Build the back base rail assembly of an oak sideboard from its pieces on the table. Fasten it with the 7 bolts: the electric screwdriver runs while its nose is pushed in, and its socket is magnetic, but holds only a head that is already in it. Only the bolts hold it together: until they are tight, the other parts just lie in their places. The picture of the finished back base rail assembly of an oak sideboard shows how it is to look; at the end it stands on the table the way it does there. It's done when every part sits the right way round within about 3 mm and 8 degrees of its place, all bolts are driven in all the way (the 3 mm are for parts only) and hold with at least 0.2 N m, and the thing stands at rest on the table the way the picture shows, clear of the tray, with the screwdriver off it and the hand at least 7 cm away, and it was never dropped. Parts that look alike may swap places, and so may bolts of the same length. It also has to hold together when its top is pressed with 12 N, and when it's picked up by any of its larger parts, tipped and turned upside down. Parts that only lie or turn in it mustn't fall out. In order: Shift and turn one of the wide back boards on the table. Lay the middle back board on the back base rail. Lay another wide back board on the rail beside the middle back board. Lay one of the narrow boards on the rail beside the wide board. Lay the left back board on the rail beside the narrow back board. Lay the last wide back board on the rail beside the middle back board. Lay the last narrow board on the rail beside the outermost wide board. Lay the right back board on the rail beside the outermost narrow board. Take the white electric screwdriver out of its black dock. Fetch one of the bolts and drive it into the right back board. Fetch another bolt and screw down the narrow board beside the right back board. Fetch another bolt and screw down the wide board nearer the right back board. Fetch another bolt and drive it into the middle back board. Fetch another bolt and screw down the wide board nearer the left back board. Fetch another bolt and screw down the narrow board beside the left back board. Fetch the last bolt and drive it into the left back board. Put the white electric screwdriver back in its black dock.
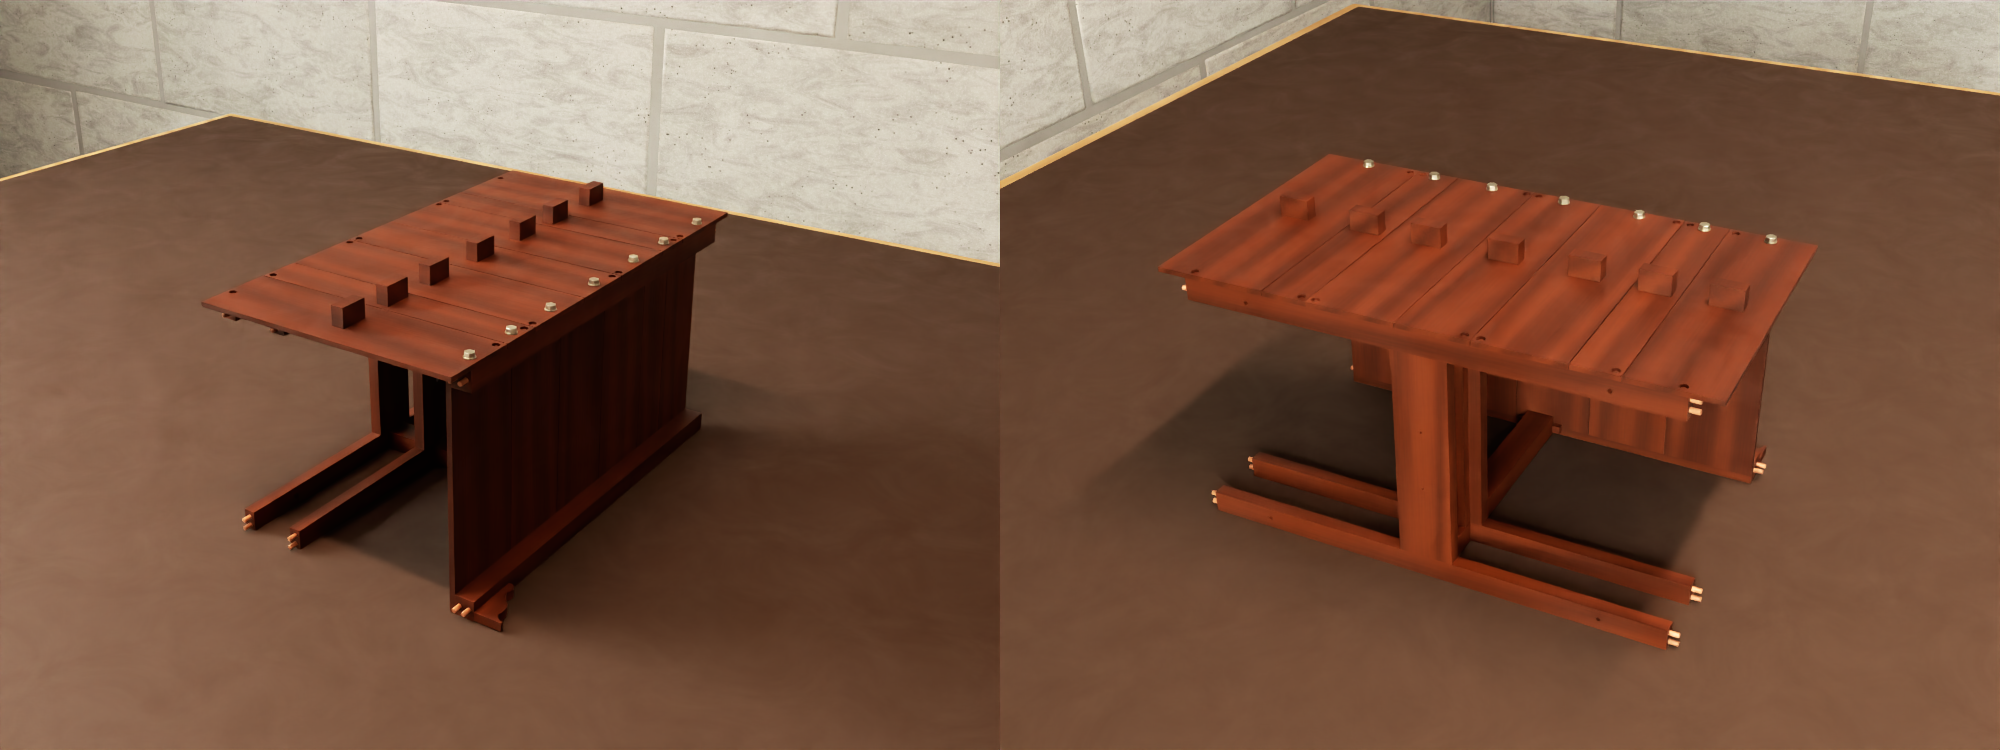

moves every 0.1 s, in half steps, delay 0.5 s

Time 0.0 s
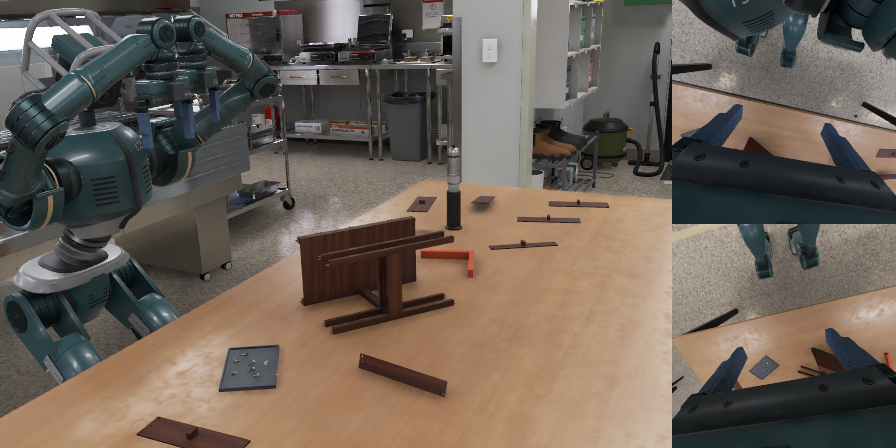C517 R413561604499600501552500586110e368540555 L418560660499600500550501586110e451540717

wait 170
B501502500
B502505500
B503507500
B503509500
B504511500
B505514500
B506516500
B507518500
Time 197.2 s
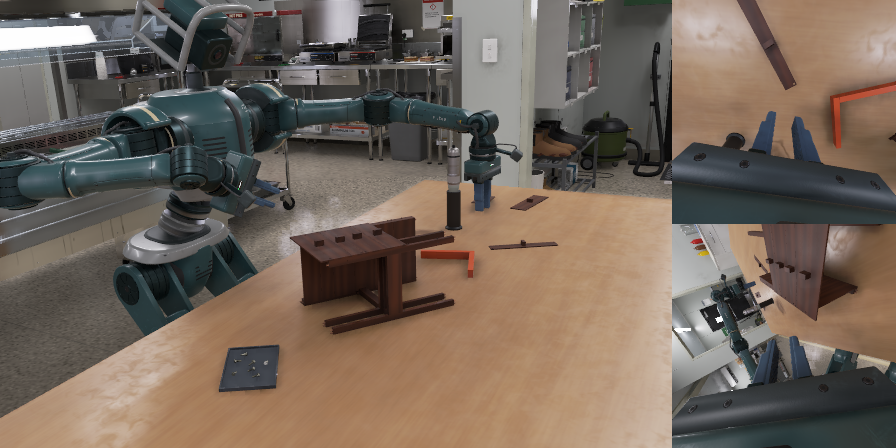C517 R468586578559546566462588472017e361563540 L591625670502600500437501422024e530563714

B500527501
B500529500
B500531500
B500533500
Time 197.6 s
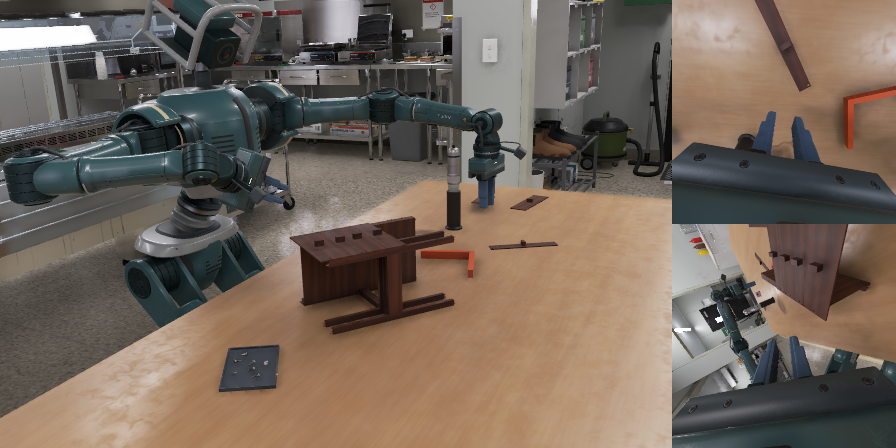C517 R472586585559546566462588472017e365563546 L596625676502600500437501422024e534563720

B501535500
B501537500
B500537501
B500538501
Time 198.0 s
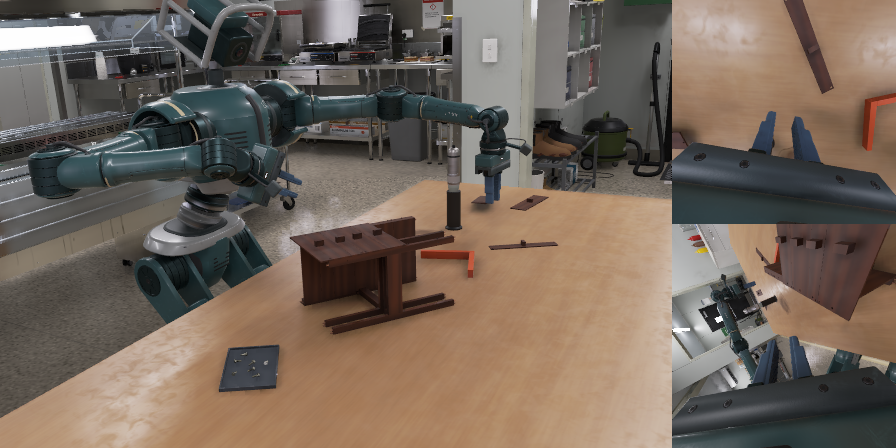C517 R478586594559546566462588472017e371563556 L601625685502600500437501422024e540563730

B500540500
B500540500
B500540500
B500540501
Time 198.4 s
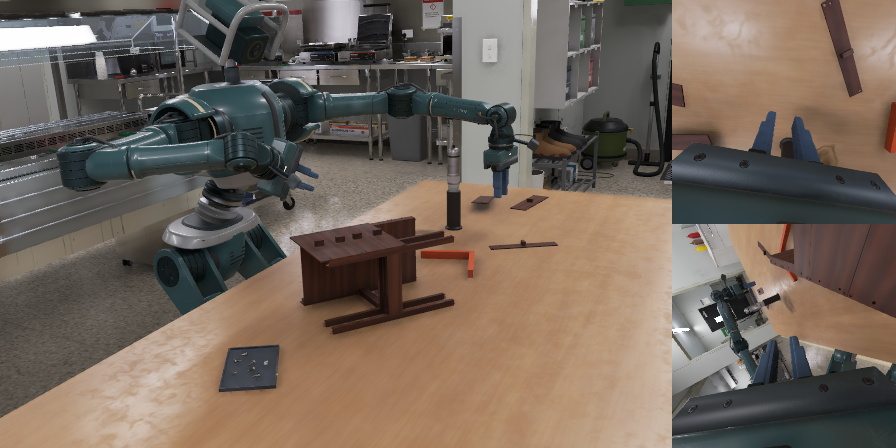C517 R486586606559546566462588472017e379563569 L610625698502600500437501422024e549563743

B500540500
B500539500
B500538500
B500536501
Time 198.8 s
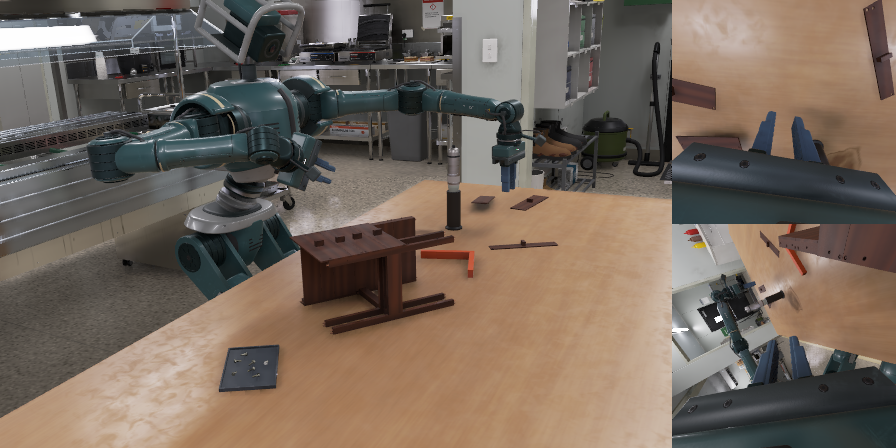C517 R496586622559546567462588472017e388563583 L620625714502600500437501422024e557563757

B500535501
B500534500
B501533500
B501530500
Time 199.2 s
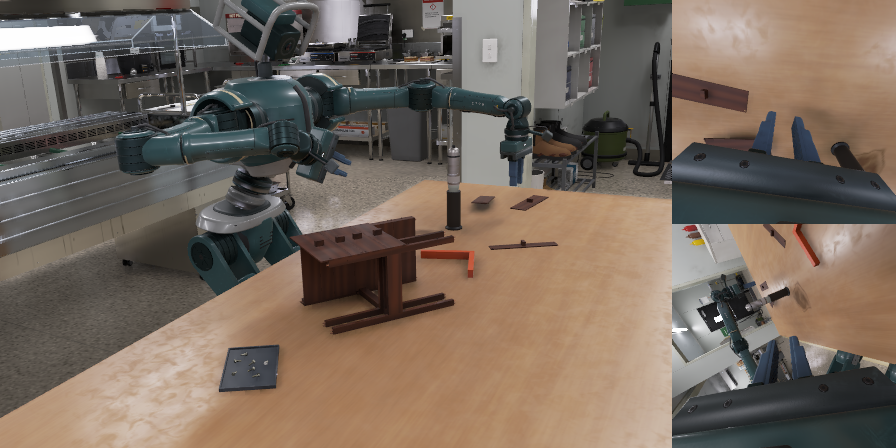C517 R506586637559546567462588472017e398563598 L629625729502600500437501422024e567563772

B500528500
B500526500
B500523501
B500520501
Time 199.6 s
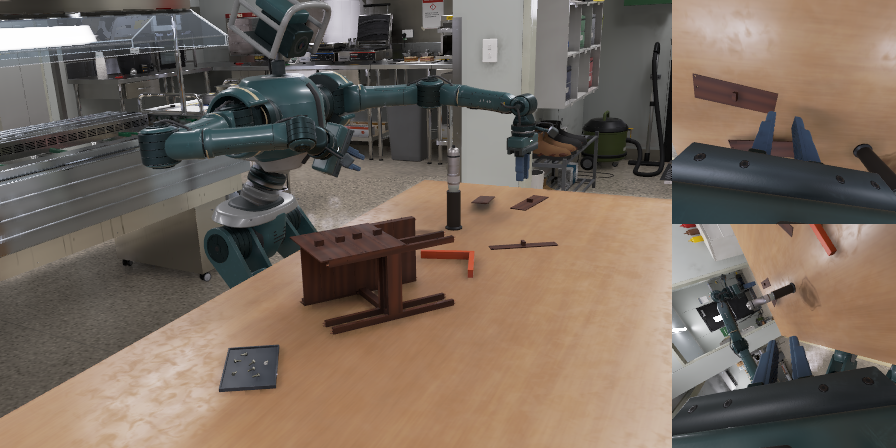C517 R514586650558546567462588472017e406563611 L637625742502600500437501422024e575563785

B500518500
B500515500
B500512500
B500509500
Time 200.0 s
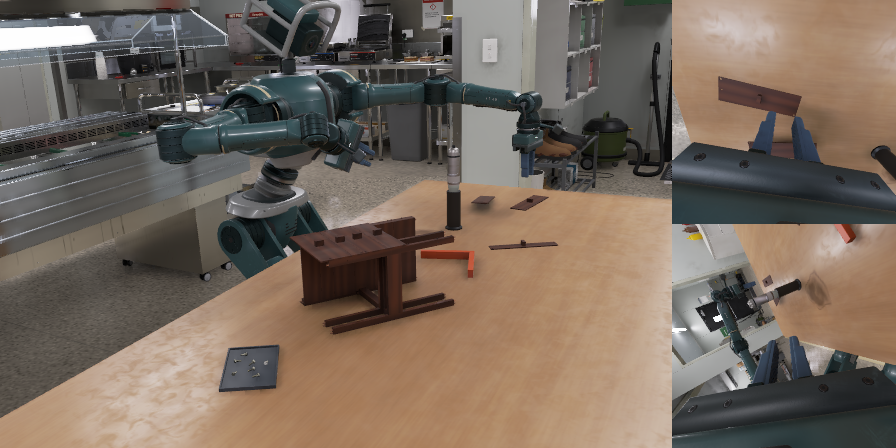C517 R520586659558546567462588472017e413563621 L643625751502600500437501422024e582563796

B500506500
hold
hold
hold
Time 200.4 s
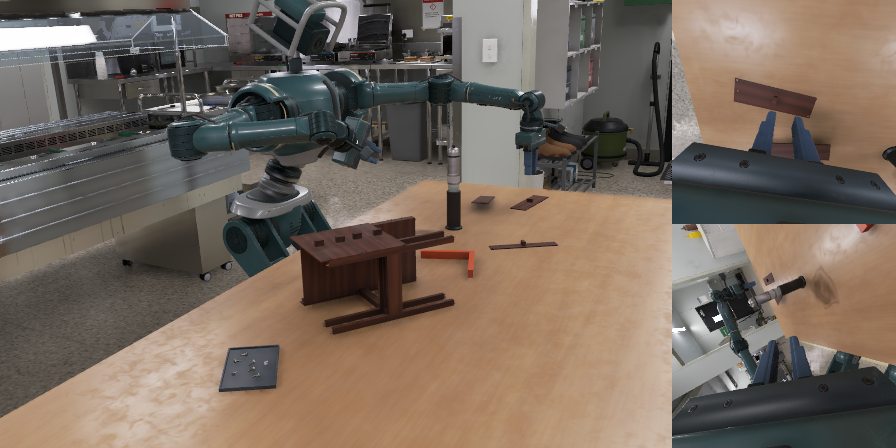C517 R524586666558546567462588472017e417563628 L647625759502600500437501422024e586563803

hold
hold
hold
hold
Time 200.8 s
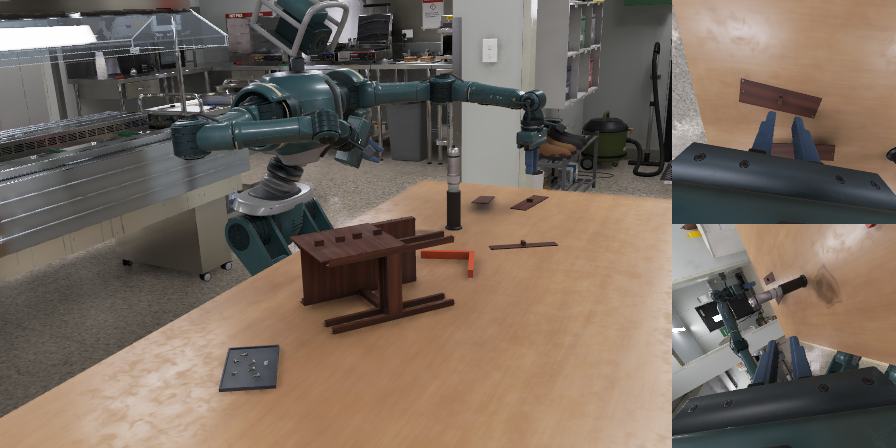C517 R525586668558546567462588472017e419563630 L648625760502600500437501422024e587563805

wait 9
L499508503
L501518504
L502532511
L502542513500502500500
L501538512
L501524504
L498510501
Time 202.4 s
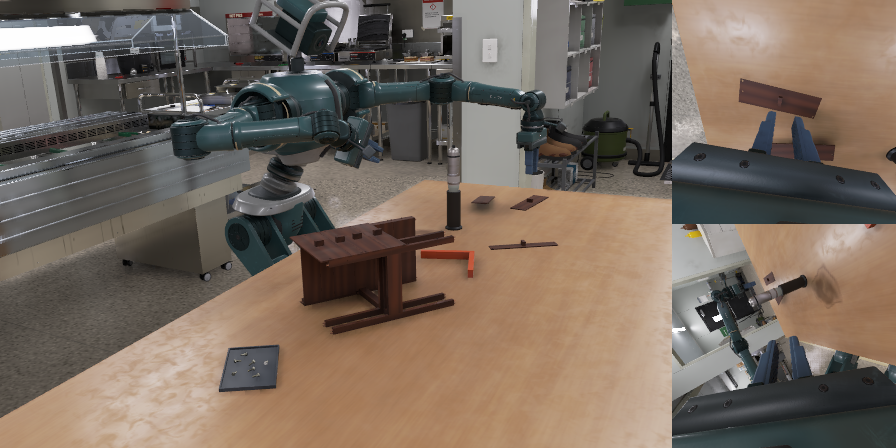C517 R525586668558546567462588472017e419563630 L648626761502600500437501422024e587563805

L500502500
hold
L500500500
hold
